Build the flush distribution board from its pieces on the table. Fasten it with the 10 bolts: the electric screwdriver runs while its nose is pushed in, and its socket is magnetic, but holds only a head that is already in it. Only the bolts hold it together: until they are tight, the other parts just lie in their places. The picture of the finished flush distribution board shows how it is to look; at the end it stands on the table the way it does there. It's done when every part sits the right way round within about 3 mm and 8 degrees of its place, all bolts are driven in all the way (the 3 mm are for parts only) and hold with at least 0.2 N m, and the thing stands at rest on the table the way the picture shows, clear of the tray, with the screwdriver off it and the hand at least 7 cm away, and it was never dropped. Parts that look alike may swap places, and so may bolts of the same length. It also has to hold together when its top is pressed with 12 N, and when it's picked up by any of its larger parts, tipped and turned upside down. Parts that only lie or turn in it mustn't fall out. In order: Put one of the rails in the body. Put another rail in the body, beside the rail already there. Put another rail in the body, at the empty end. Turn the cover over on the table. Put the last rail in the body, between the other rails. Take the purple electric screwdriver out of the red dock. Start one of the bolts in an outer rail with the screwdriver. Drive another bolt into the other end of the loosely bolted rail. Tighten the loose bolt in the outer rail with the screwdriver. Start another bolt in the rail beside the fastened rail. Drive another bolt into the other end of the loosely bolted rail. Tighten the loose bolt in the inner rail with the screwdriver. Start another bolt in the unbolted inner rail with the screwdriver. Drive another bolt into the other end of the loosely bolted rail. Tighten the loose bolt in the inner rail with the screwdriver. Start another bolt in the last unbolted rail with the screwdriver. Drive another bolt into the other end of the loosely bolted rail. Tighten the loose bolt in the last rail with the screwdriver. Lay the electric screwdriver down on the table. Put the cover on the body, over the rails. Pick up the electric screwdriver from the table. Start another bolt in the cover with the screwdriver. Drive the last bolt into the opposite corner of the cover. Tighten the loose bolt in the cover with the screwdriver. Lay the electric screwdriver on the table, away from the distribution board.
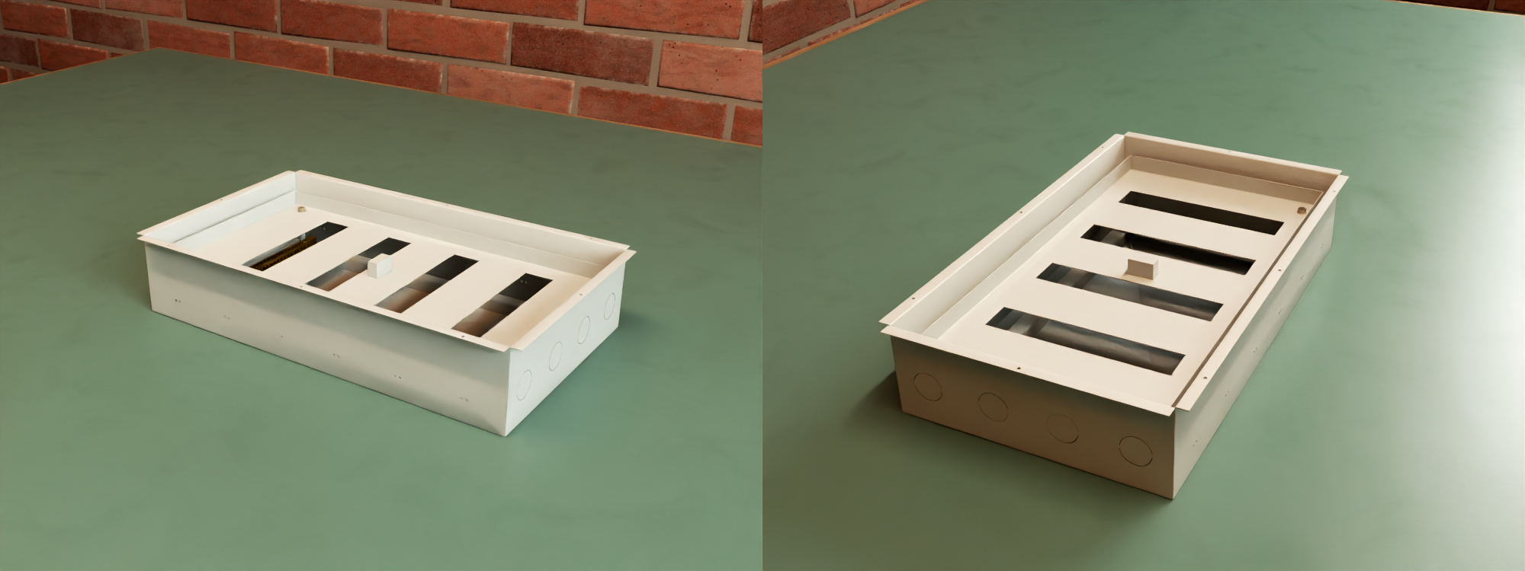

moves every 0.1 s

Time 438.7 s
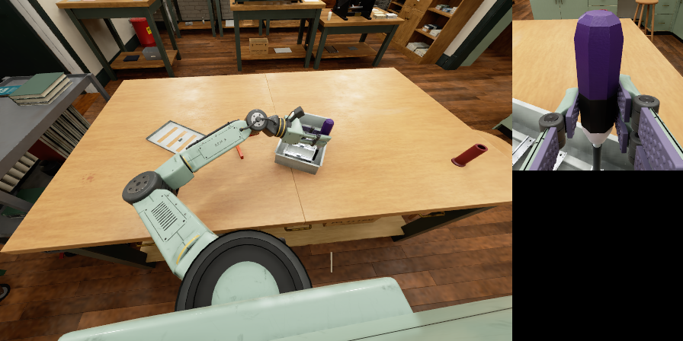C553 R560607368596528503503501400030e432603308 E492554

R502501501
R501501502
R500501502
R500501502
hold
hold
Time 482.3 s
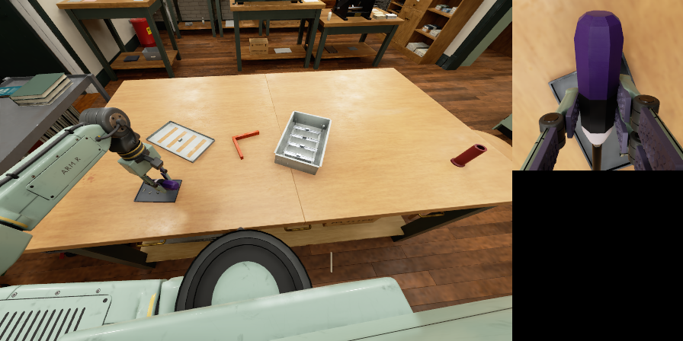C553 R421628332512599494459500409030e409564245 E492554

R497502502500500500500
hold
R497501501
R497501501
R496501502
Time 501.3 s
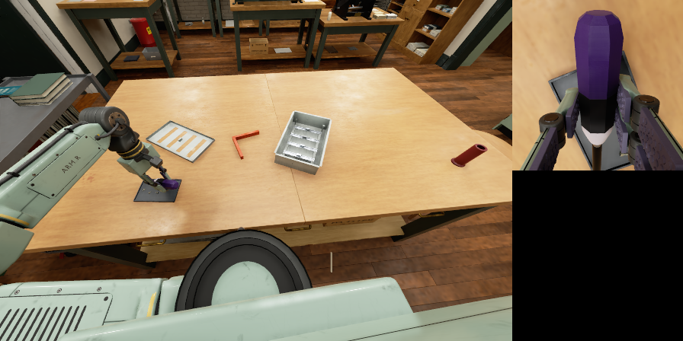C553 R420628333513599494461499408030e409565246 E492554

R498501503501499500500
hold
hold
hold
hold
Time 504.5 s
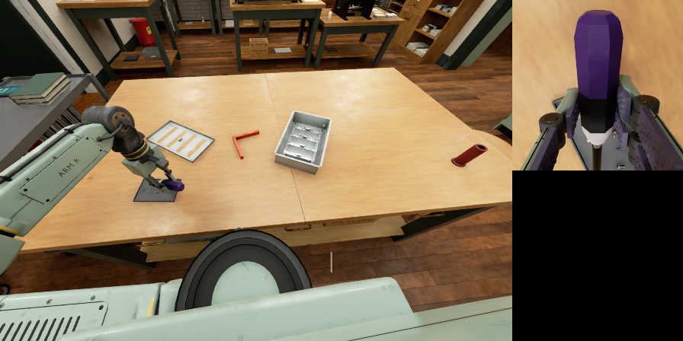C553 R427625329513599495461500408030e410562243 E492554

hold
hold
hold
hold
hold
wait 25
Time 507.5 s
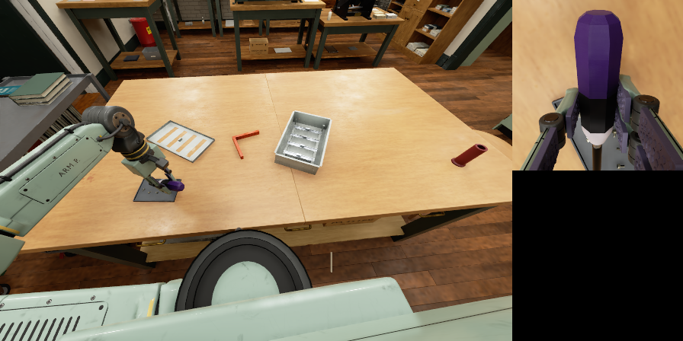C553 R427625329513599495461500408030e410562243 E492554

hold
hold
hold
hold
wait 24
R501497500
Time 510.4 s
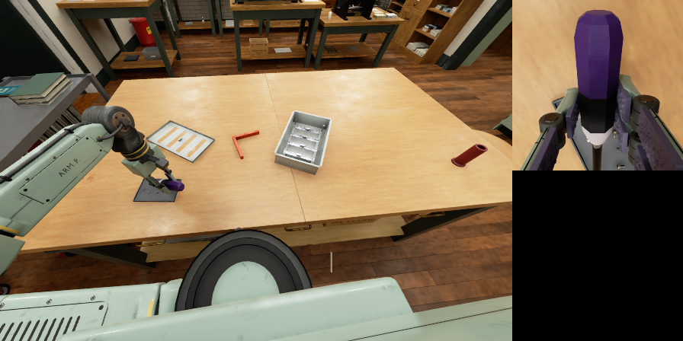C553 R427625329513599495461500408030e410562243 E492554

R503490500
R509483503499499499500
R523481512498496495500
R535483522496495491500
R542484526496494489500e499498536
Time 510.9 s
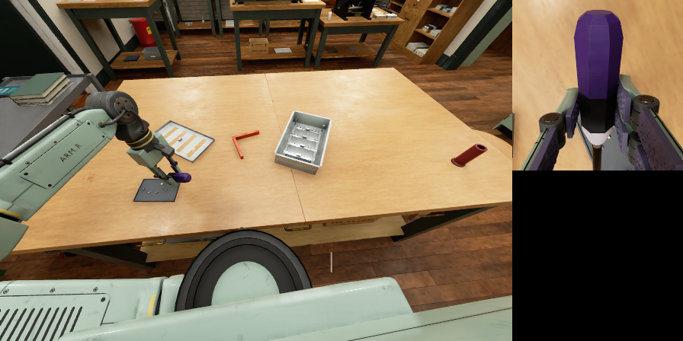C553 R436617334520598492465500406030e410560250 E492554

R544483528496493488500
R544481528497493488500
R543481529497493488500e503500533
R543481529497493488500
R542482527498493488500
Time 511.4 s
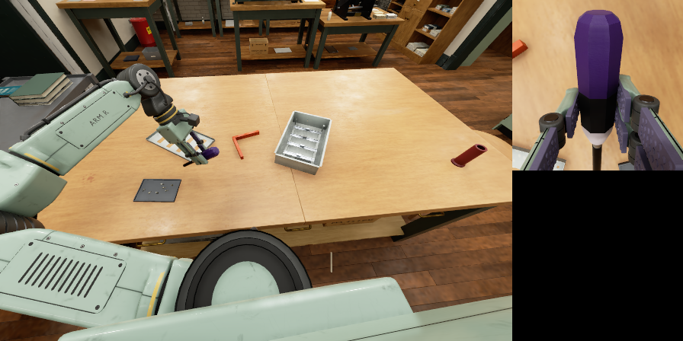C553 R459608349541591489476499403030e411560268 E492554

R542484527498493487500e505506527
R541486527498493487500
R542486526499493487500
R541487525499492488500
R540487525499492487500e505509520
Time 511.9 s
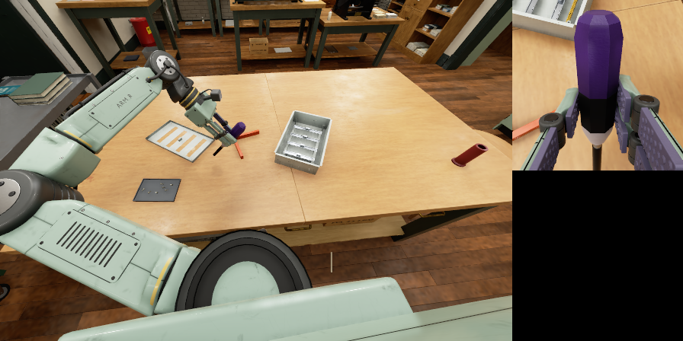C553 R481600363561579493489499401030e414564283 E492554

R538487525500493487500
R538488525500493487500
R536488524500493488500
R536488523501492487500e506512515
R536488521502492487500
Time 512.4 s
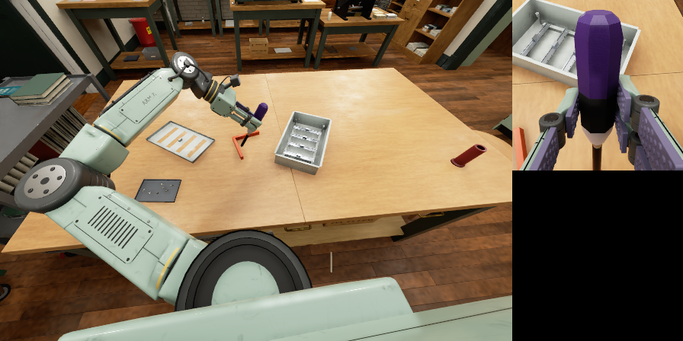C553 R501595376578563501502499400030e418571293 E492554

R537489521501493487500
R536490522501493487500e507515515
R535491520502492487500
R535490518503492488500
R534492517503493488500
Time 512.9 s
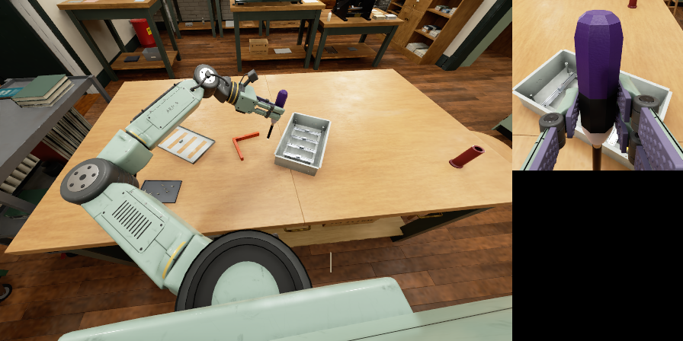C553 R520592387589543513515500401030e422581301 E492554

R535493516503493488500e508518512
R532500514503493489500
R525507512502494491500
R516518508502497494500e506520504
R507527504
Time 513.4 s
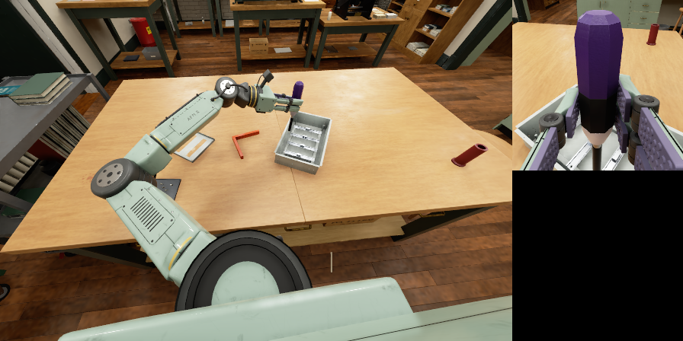C553 R535592393594527523524500403030e426589306 E492554

R502527501501499499500
R501521500
R500511500
hold
hold
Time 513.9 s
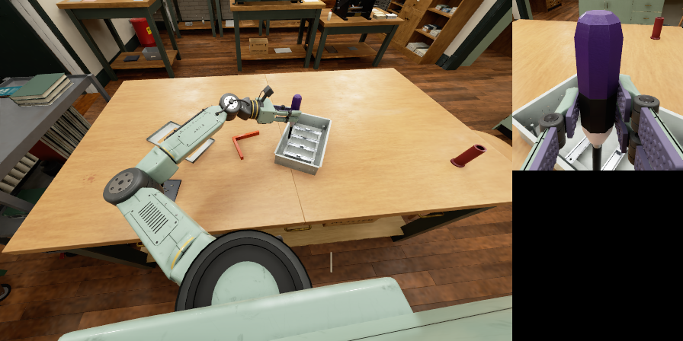C553 R536601394594526524525500403030e427595305 E492554

R500499499
hold
hold
hold
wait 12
R500500500
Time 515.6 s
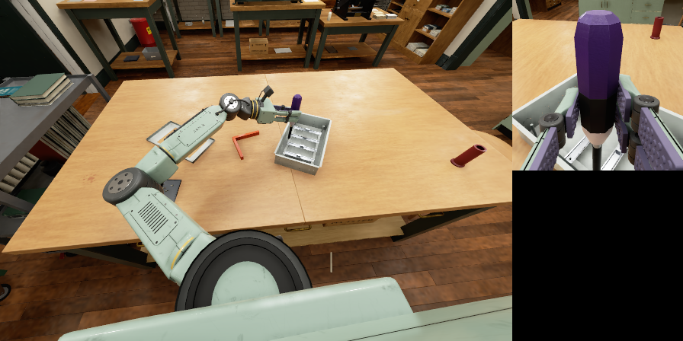C553 R536601394593526524525500403030e427595305 E492554

R500505498
R500510497
R500511497
R500508499
R500505500
